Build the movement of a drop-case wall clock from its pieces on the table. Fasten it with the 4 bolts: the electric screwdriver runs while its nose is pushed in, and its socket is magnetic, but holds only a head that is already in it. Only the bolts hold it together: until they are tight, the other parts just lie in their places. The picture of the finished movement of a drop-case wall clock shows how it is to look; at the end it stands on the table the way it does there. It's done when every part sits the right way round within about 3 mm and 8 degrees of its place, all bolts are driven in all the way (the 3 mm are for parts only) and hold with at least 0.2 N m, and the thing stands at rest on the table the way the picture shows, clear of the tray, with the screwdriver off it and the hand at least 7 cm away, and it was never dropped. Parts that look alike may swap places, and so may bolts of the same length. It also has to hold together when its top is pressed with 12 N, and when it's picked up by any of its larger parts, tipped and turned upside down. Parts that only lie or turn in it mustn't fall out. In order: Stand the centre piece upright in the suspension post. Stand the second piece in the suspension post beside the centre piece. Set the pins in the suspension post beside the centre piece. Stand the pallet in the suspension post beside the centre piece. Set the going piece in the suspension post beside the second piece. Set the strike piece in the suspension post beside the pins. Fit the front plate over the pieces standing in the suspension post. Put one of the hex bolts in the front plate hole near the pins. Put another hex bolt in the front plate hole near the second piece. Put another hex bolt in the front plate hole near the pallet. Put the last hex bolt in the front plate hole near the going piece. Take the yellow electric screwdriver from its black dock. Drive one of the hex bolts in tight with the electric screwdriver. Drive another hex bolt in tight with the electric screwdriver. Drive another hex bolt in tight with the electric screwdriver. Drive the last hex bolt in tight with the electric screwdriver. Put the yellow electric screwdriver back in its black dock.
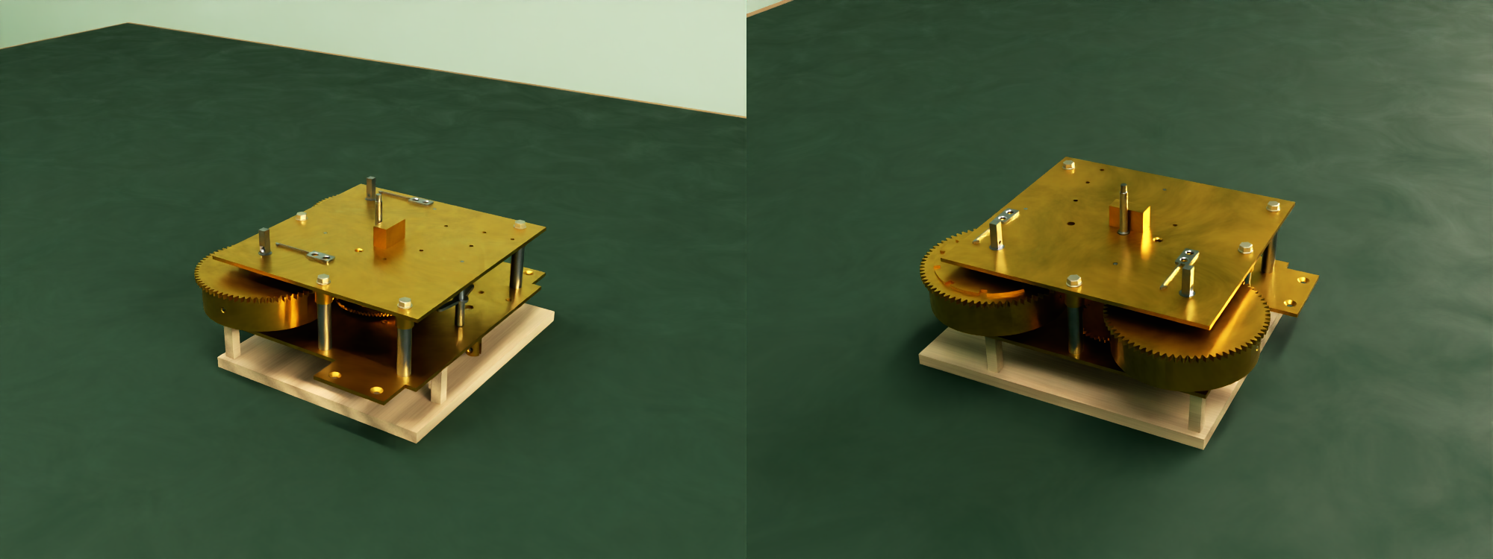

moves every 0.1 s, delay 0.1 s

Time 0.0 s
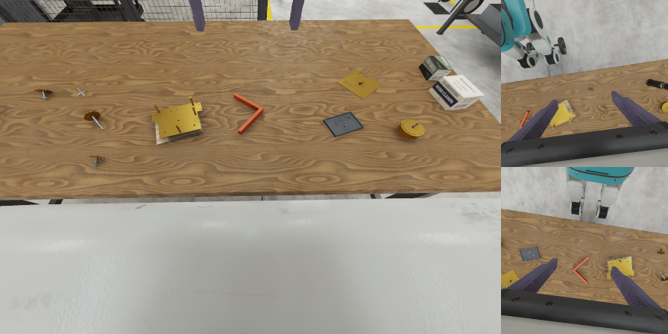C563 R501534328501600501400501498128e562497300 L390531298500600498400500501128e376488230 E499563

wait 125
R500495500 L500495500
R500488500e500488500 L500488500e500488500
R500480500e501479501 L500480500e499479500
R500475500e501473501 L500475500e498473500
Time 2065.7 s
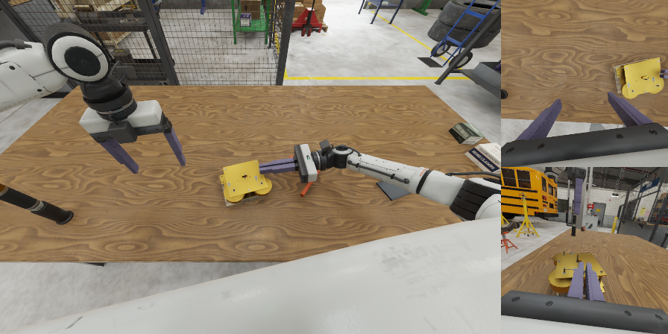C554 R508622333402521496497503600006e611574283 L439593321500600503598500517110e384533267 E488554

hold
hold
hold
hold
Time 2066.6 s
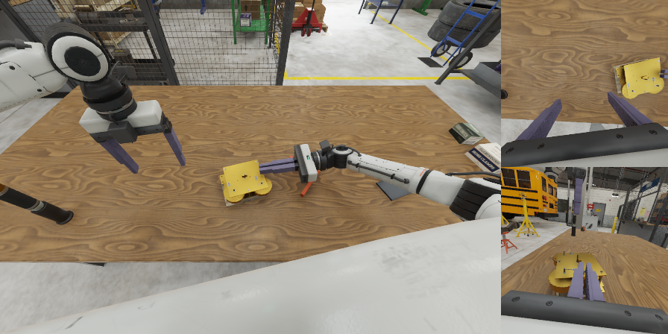C554 R508622333402521496497503600006e611574283 L439593321500600503598500517110e384533267 E488554

hold
hold
hold
hold
hold
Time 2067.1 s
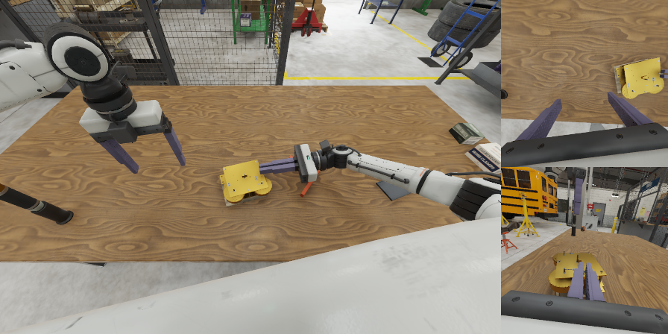C554 R508622333402521496497503600006e611574283 L439593321500600503598500517110e384533267 E488554

hold
hold
hold
hold
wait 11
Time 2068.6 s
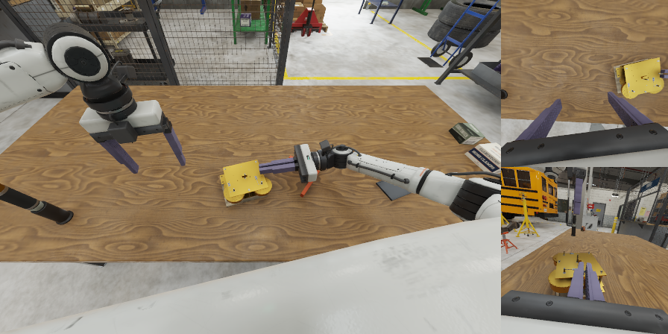C554 R508622333402521496497503600006e611574283 L439593321500600503598500517110e384533267 E488554

hold
hold
hold
hold
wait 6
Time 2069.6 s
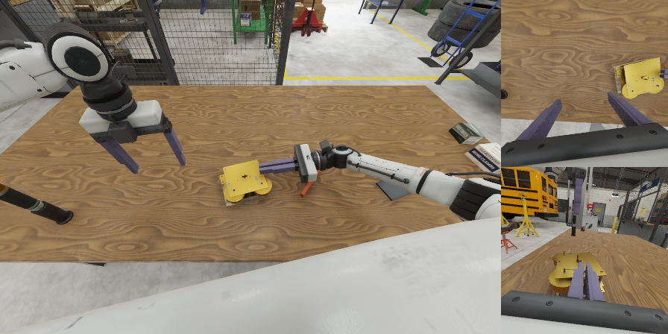C554 R508622334402521496497503600006e611574283 L439593321500600503598500517110e384533267 E488554

hold
hold
hold
hold
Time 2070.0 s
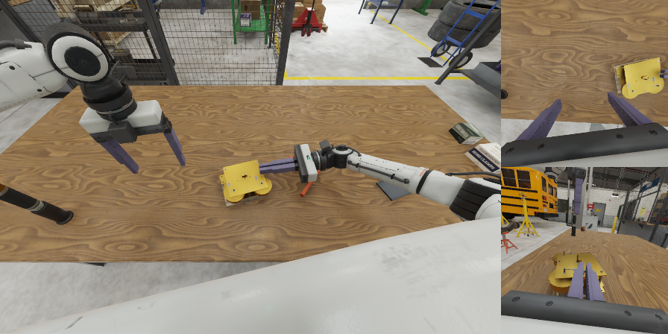C554 R508622334402521496497503600006e611574283 L439593321500600503598500517110e384533267 E488554

hold
hold
hold
hold
hold
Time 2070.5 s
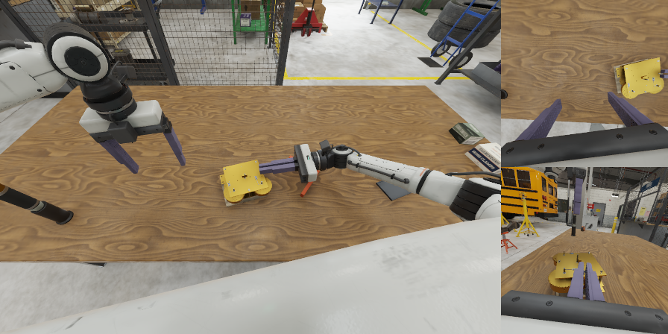C554 R508622334402521496497503600006e611574283 L439593321500600503598500517110e384533267 E488554

hold
hold
hold
hold
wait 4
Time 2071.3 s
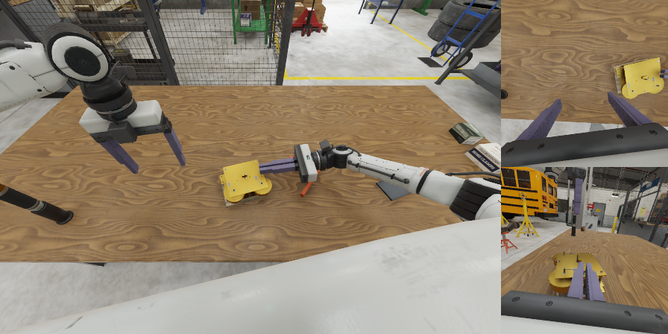C554 R508622334402521496497503600006e611574283 L439593321500600503598500517110e384533267 E488554

hold
hold
hold
hold
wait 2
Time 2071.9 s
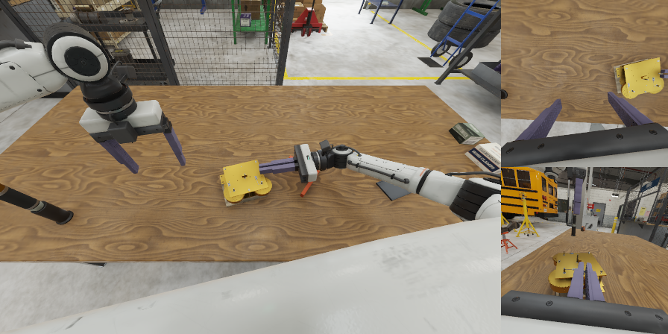C554 R508622334402521496497503600006e611574283 L439593321500600503598500517110e384533267 E488554

hold
hold
hold
hold
hold
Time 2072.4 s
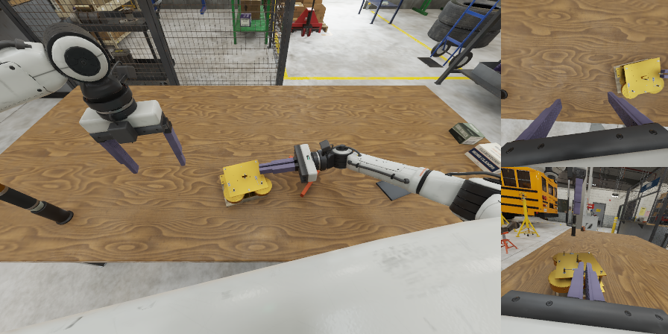C554 R508622334402521496497503600006e611574283 L439593321500600503598500517110e384533267 E488554

hold
hold
hold
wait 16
R500504500
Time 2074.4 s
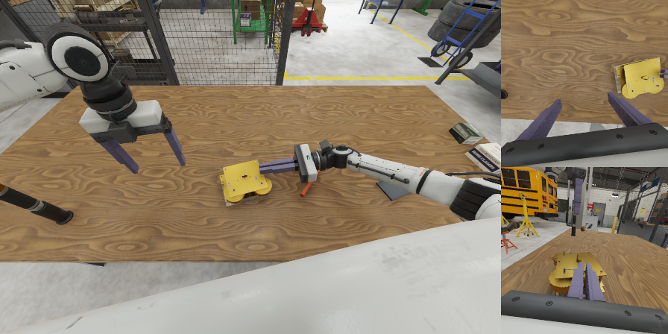C554 R508622334402521496497503600006e611574283 L439593321500600503598500517110e384533267 E488554

R500502499
R499502500
hold
R499502500
hold
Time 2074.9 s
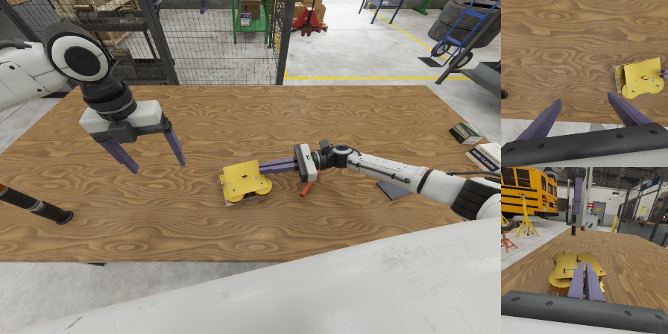C554 R508622333402522496497503600006e611574283 L439593321500600503598500517110e384533267 E488554

R500502499
hold
R501502499
hold
R501502500
hold
R500501501
hold
R500502501
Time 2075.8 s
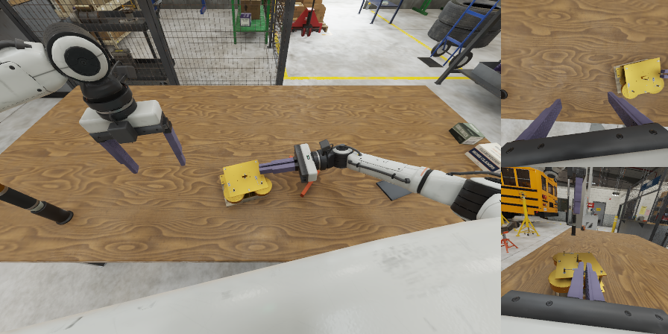C554 R508622333402522496497503600006e611574283 L439593321500600503598500517110e384533267 E488554

hold
R500503500
hold
R501504499
R501505499
hold
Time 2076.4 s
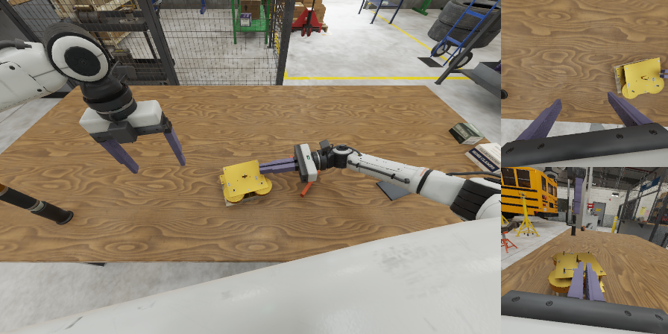C554 R508622334402521496497503600006e611574283 L439593321500600503598500517110e384533267 E488554

hold
hold
hold
hold
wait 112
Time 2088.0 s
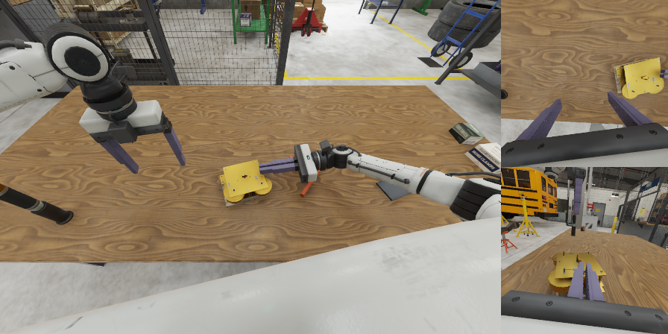C554 R508622334402521496497503600006e611574283 L439593321500600503598500517110e384533267 E488554

hold
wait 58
R500503499
R500501500
R499501500
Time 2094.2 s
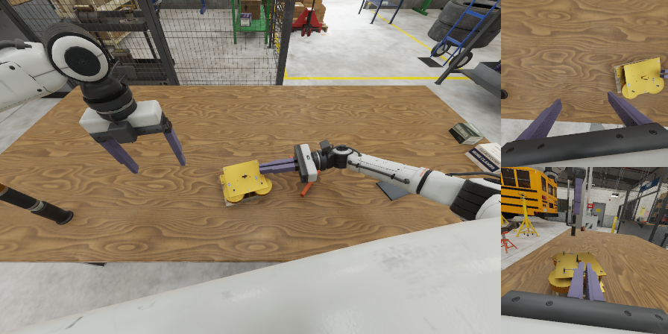C554 R508622333402521496497503600006e611574283 L439593321500600503598500517110e384533267 E488554

R498500499
hold
hold
hold
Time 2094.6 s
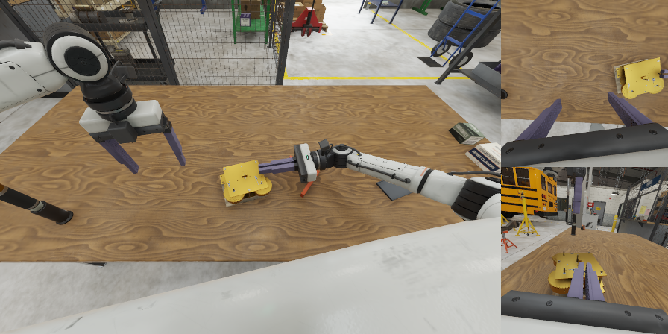C554 R508622333403522496497503600006e611574283 L439593321500600503598500517110e384533267 E488554

R501501500
hold
hold
R501501501
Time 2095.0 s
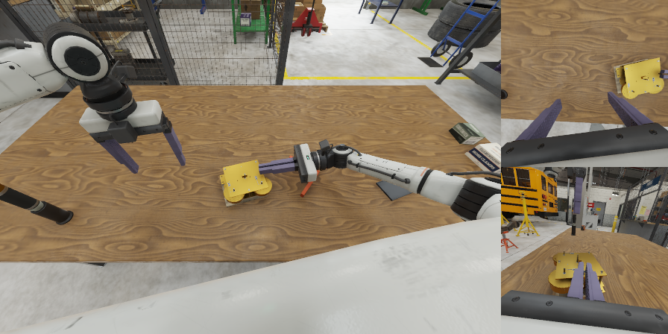C554 R508622333402522496497503600006e611574283 L439593321500600503598500517110e384533267 E488554

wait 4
R499502500
R500502500
R501503499
R501504499
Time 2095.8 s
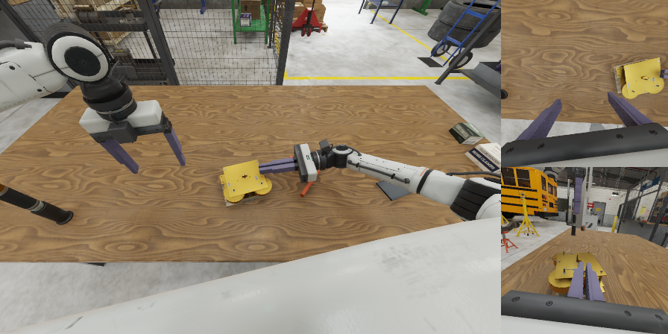C554 R508622333402521496497503600006e611574282 L439593321500600503598500517110e384533267 E488554

R501505499
hold
hold
hold
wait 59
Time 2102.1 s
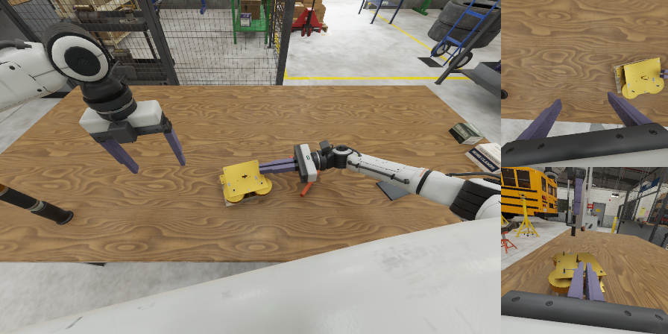C554 R508622333402521496497503600006e611575282 L439593321500600503598500517110e384533267 E488554

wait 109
R501504499
R500502499
hold
R500501500
hold
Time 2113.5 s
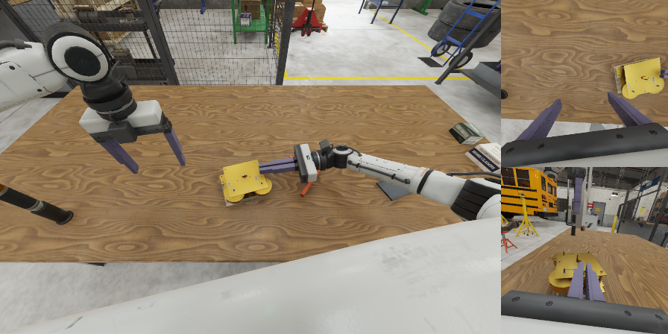C554 R508622333402522496497503600006e611574282 L439593321500600503598500517110e384533267 E488554

hold
R500501499
hold
hold
R501502499
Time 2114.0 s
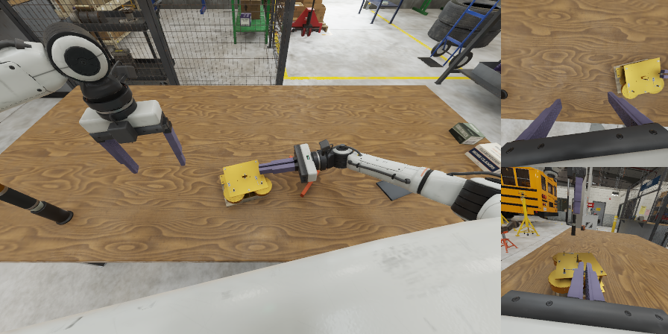C554 R508622333402521496497503600006e611574282 L439593321500600503598500517110e384533267 E488554

R501501500
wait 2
R500501501
hold
R499502501
R500502500
R500503500
R500504499
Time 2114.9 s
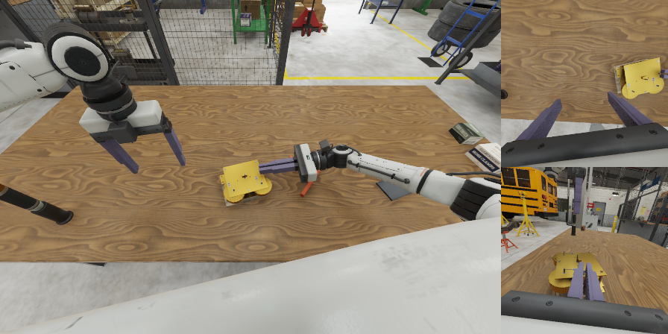C554 R508622333402521496497503600006e611574283 L439593321500600503598500517110e384533267 E488554

hold
R500505499
hold
hold
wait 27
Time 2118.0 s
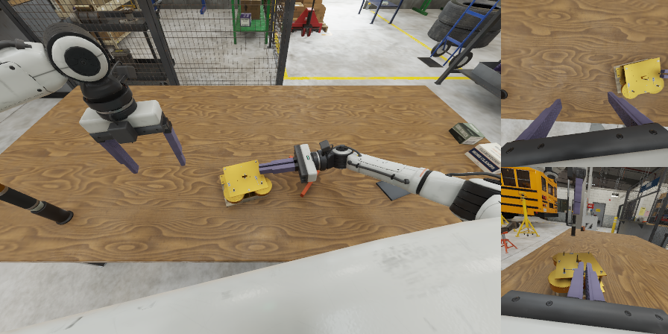C554 R508622333402521496497503600006e611575282 L439593321500600503598500517110e384533267 E488554

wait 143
R500504499
R501502500
R500501500
hold
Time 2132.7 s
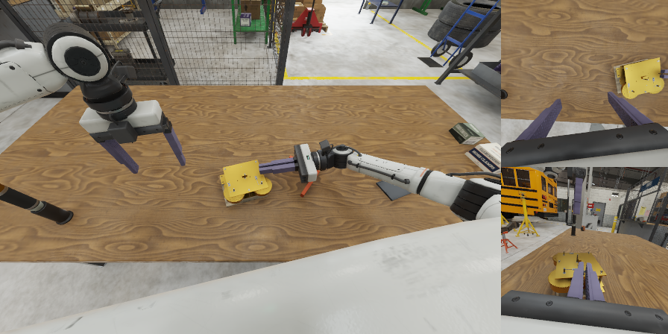C554 R508622333402522496497503600006e611574282 L439593321500600503598500517110e384533267 E488554

R499501500
hold
R499501499
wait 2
R500501499
R501501499
hold
R500501500
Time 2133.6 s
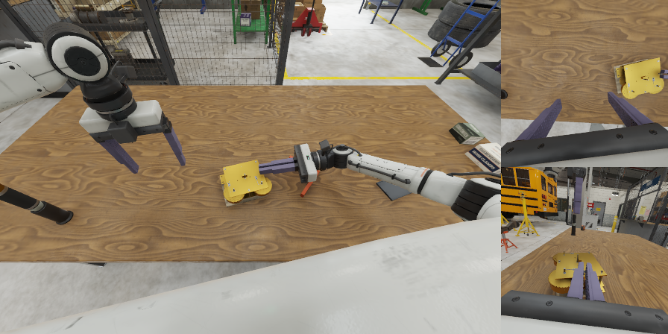C554 R508622333402522496497503600006e611574282 L439593321500600503598500517110e384533267 E488554

R500501501
hold
R499502500
R500503500
hold
R501504499
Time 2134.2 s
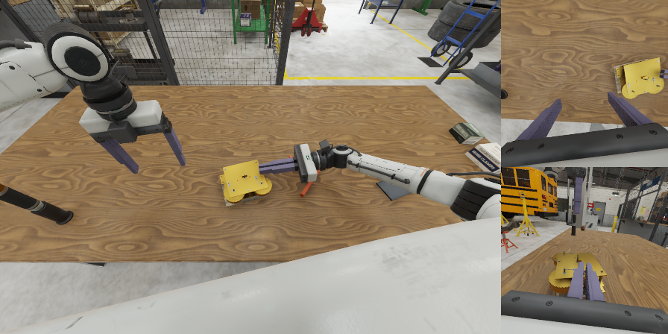C554 R508622333402521496497503600006e611574282 L439593321500600503598500517110e384533267 E488554

R501505499
R501506499
hold
hold
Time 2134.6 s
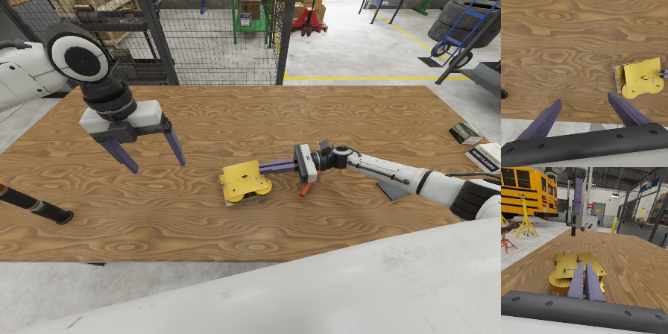C554 R508622333402520496497503600006e611575282 L439593321500600503598500517110e384533267 E488554

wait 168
R501505499
R501503499
R501502499
R500502500
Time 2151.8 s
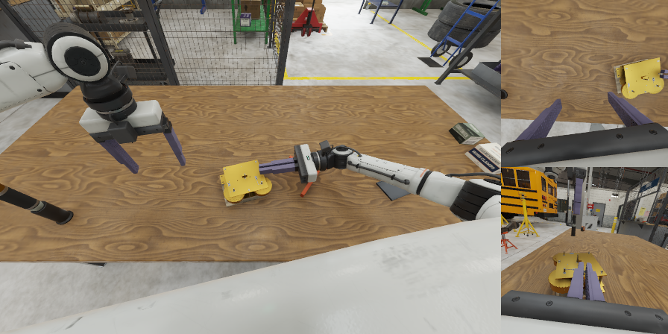C554 R508622333402521496497503600006e611574282 L439593321500600503598500517110e384533267 E488554

hold
R499501500
hold
hold
R500501500
R501501500
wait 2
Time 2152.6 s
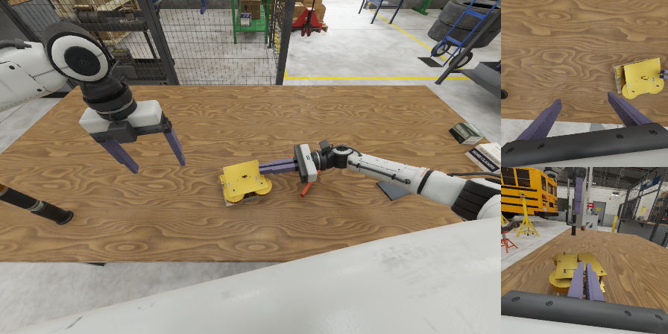C554 R508622333402522496497503600006e611574282 L439593321500600503598500517110e384533267 E488554

R501501501
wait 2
R500501501
R500502501
hold
R500503501
R500505501
hold
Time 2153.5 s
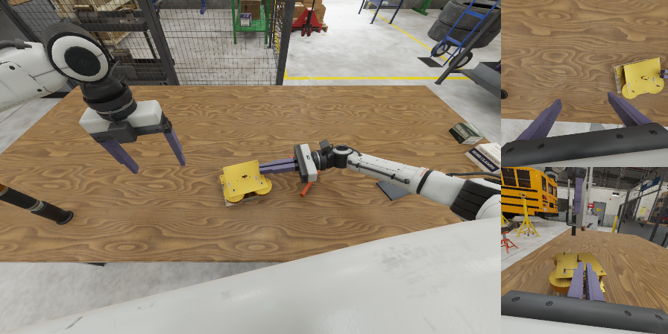C554 R508622333402521496496503600006e611575283 L439593321500600503598500517110e384533267 E488554

hold
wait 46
R500504501
R500502501
R500500501
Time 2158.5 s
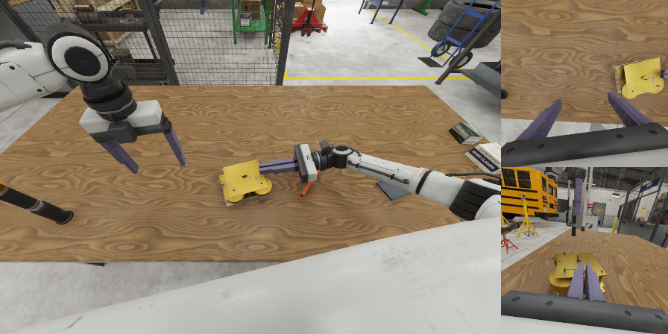C554 R508622333402521496496503600006e611575282 L439593321500600503598500517110e384533267 E488554

hold
R499499500
hold
R500499500
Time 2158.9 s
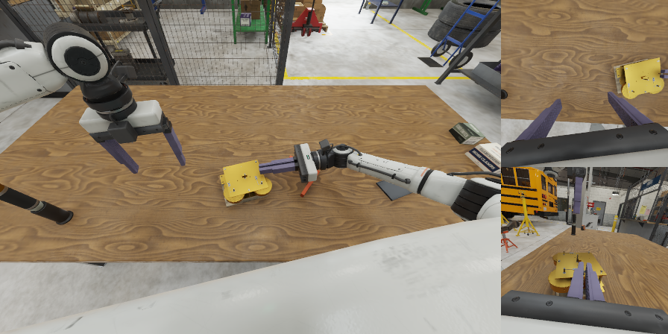C554 R508622333403522496497503600006e611574282 L439593321500600503598500517110e384533267 E488554

hold
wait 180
R499500500
hold
R499500501
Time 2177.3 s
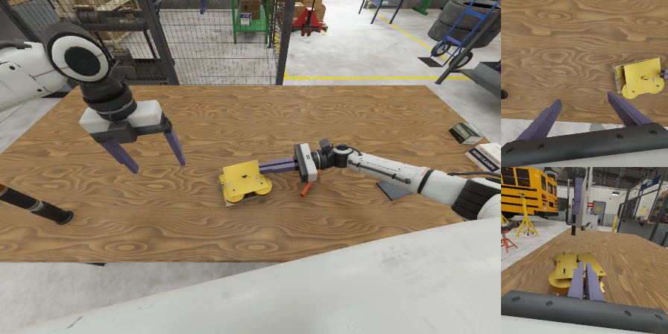C554 R508622333403522496497503600006e611574282 L439593321500600503598500517110e384533267 E488554

R500500501
hold
R500501500
hold
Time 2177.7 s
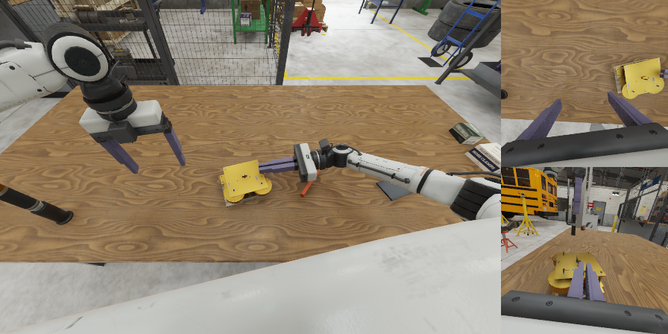C554 R508622334403522496497503600006e611574283 L439593321500600503598500517110e384533267 E488554

R500502500
R500502499
R500502499
hold
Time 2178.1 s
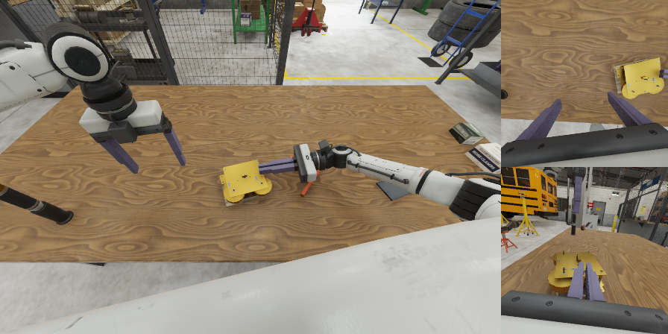C554 R508623333402522496497503600006e611575282 L439593321500600503598500517110e384533267 E488554

hold
hold
hold
hold
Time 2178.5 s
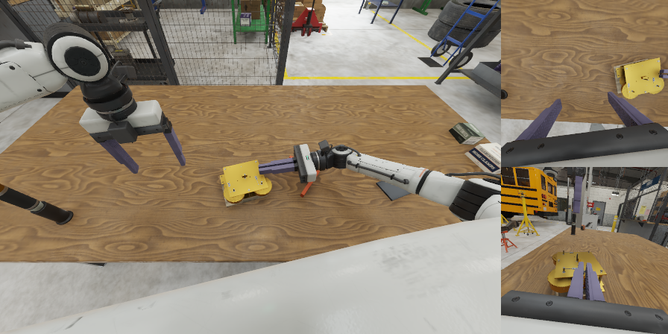C554 R508623333403522496497503600006e611575282 L439593321500600503598500517110e384533267 E488554

hold
hold
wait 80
R501501500
hold
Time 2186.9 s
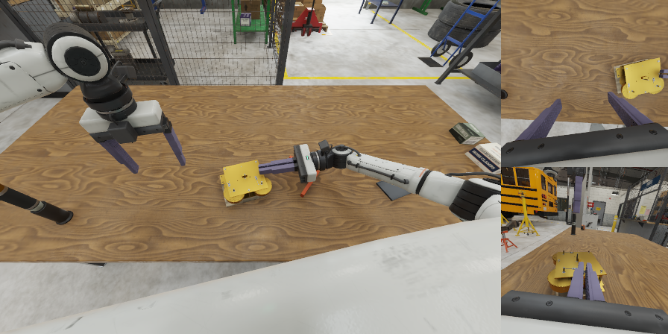C554 R508623333403522496497503600006e610575282 L439593321500600503598500517110e384533267 E488554

R500501499
R500501499
R500502499
hold
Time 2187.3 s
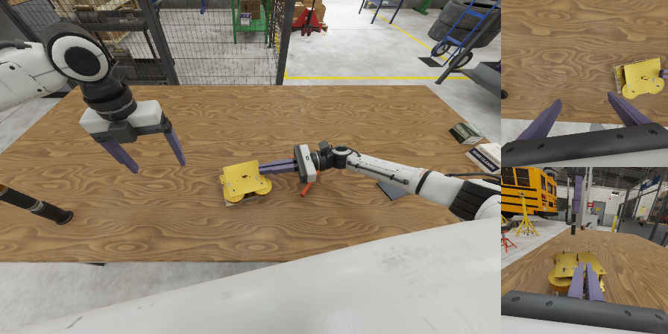C554 R508623333402522497497503600006e610575282 L439593321500600503598500517110e384533267 E488554

hold
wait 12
R500501500
hold
hold
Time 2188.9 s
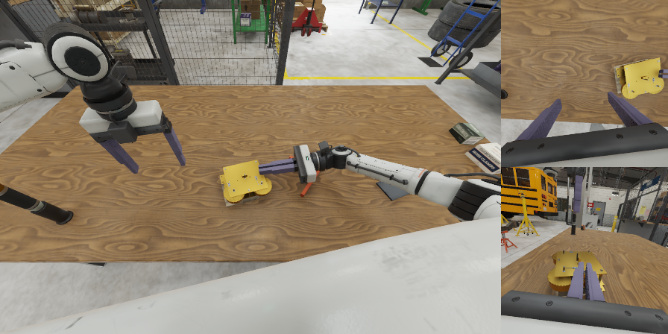C554 R508624333402522496497503600006e610575282 L439593321500600503598500517110e384533267 E488554

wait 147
R501500499
hold
hold
hold
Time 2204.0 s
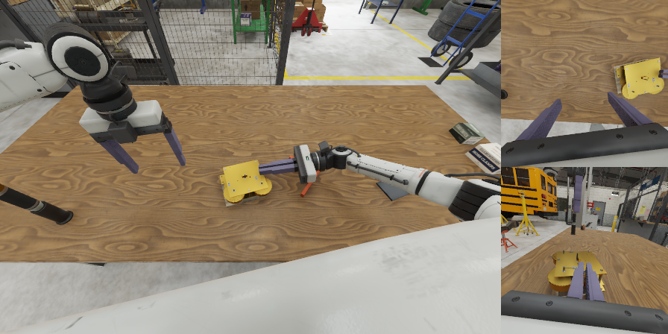C554 R508624333402522497497503600006e610575282 L439593321500600503598500517110e385533267 E488554

hold
hold
hold
hold
hold
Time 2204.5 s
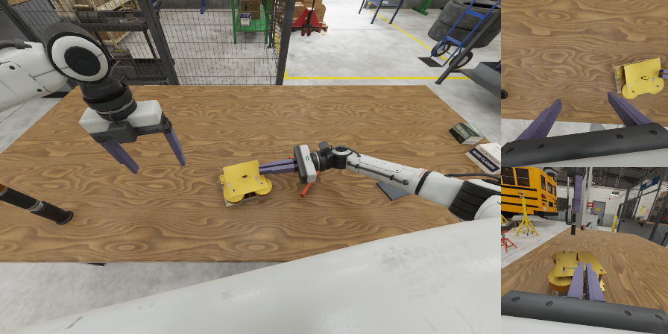C554 R508624333402522497497503600006e610575282 L439593321500600503598500517110e384533267 E488554

hold
hold
hold
hold
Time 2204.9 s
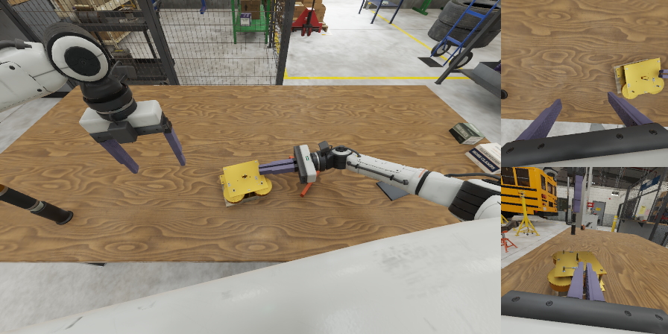C554 R508624333402522497497503600006e610575282 L439593321500600503598500517110e384533267 E488554

hold
hold
hold
hold
hold
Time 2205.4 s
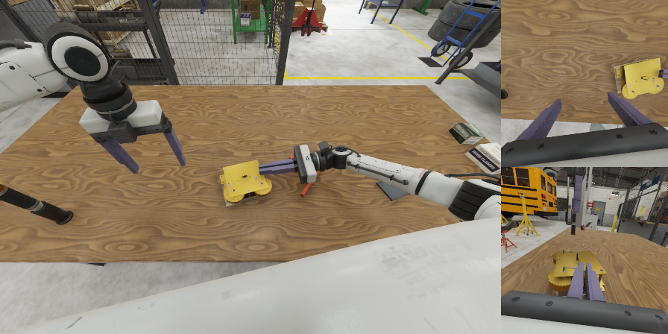C554 R508624333402522497497503600006e610575282 L439593321500600503598500517110e384533267 E488554

hold
hold
hold
hold
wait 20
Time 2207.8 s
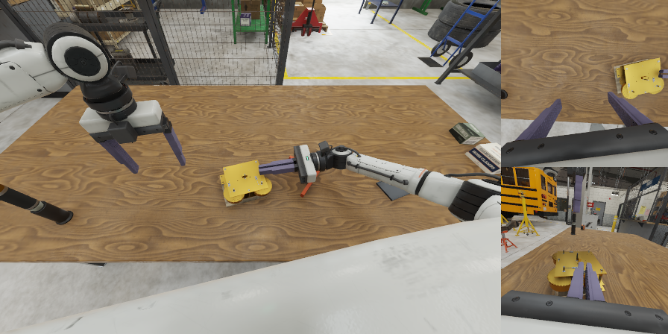C554 R508624333402522496497503600006e610575282 L439593321500600503598500517110e384533267 E488554

hold
hold
hold
hold
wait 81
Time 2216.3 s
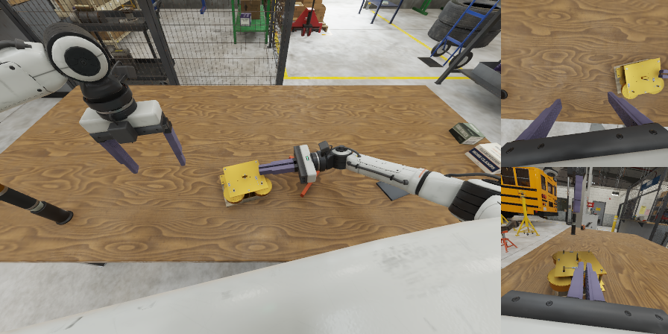C554 R508624333402522496497503600006e610575282 L439593321500600503598500517110e384533267 E488554

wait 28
R500500499
R499500499500500500515
R499500499500500500506
hold
hold
hold
